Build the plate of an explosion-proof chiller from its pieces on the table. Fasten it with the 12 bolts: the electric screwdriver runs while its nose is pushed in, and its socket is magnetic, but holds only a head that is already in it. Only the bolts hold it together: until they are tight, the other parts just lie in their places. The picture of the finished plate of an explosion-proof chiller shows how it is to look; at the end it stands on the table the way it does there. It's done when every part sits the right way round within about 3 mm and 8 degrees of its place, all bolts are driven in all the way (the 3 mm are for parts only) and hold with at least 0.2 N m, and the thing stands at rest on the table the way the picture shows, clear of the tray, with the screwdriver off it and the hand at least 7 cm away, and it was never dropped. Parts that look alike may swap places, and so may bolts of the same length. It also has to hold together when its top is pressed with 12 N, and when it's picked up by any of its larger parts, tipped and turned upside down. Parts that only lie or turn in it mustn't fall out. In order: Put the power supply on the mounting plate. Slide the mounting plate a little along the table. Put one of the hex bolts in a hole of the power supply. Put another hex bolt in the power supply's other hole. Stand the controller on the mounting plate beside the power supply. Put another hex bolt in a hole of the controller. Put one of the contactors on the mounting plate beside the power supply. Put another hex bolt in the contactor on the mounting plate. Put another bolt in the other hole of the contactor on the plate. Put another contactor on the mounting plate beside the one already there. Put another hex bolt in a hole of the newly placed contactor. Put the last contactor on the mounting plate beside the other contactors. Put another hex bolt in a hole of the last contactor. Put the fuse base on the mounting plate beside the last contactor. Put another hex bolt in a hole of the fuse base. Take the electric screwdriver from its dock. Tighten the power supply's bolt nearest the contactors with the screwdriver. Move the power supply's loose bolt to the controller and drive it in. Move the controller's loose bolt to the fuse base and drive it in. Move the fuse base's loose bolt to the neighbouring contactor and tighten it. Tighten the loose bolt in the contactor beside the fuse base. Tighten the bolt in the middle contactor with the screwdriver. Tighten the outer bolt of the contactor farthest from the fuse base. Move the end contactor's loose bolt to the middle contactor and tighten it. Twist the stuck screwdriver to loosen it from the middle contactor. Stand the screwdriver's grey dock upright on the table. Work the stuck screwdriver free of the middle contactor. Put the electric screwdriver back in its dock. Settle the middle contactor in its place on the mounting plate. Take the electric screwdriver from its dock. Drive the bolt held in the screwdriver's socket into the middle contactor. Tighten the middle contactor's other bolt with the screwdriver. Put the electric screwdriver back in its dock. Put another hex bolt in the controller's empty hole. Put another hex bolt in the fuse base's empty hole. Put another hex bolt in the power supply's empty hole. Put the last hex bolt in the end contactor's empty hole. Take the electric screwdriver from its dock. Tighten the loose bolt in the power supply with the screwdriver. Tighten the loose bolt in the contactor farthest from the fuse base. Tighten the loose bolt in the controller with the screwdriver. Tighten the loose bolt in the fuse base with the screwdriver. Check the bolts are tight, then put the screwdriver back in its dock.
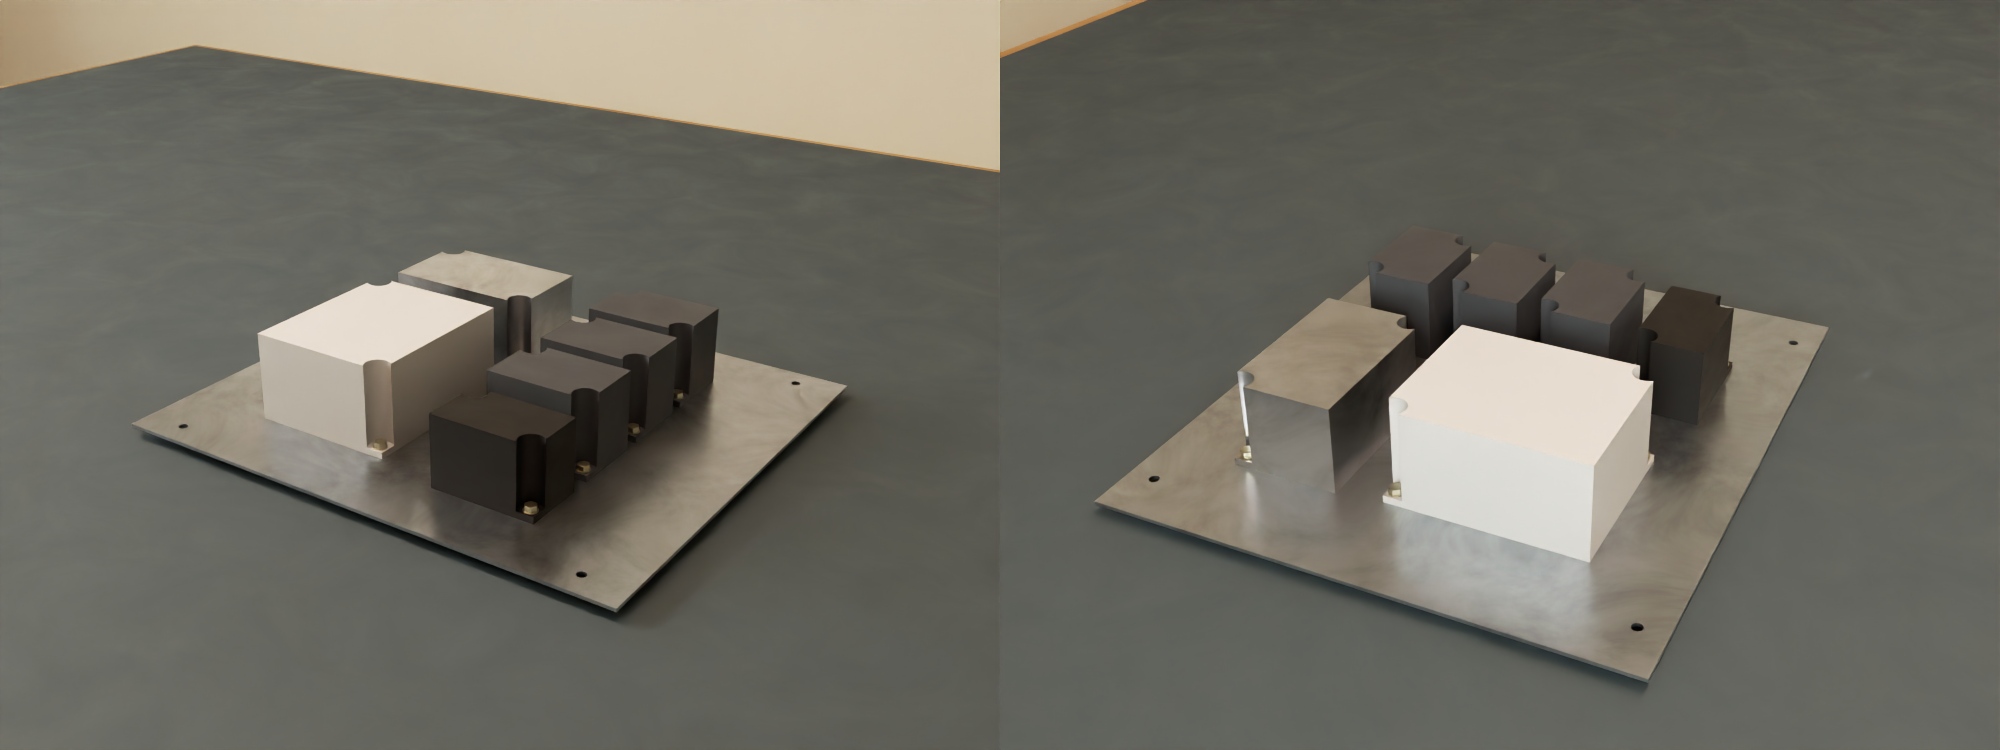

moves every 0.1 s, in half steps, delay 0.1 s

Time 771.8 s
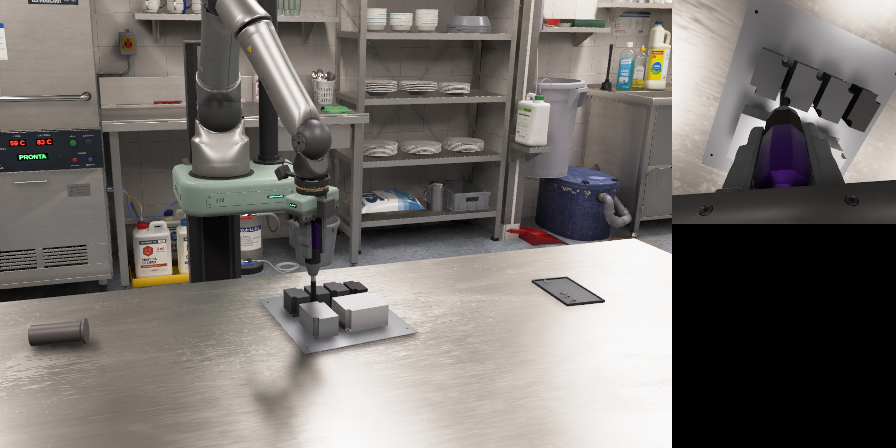C517 R492617577504600504561495579031e443491613

hold
hold
hold
hold
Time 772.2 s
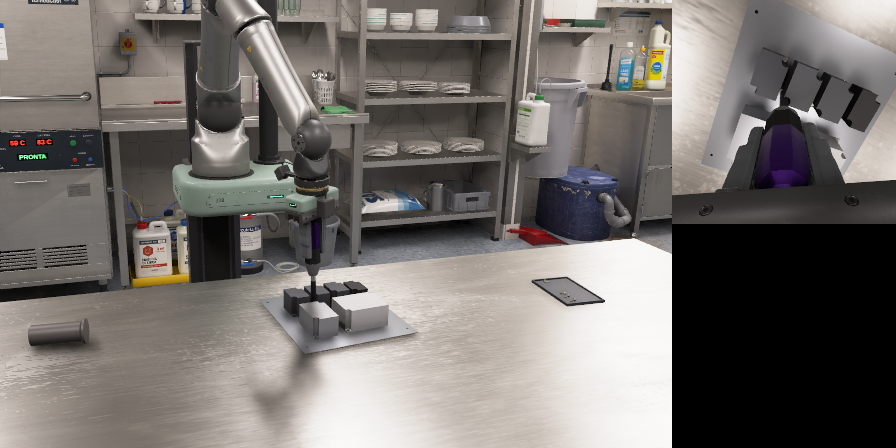C517 R492617577504600504561495579031e443491613

hold
hold
hold
R496498498502486499500e483508489
